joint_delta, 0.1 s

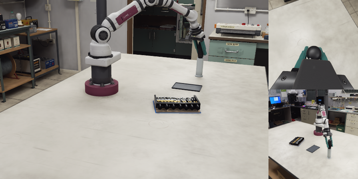R joints -44 52 64 1 45 -35, 428 465 145, 23 41 -88, 87 -50 0, 36. Camera 661 -1350 532, -32 89 -33, 94 34 1

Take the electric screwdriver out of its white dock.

R501482488483535499464
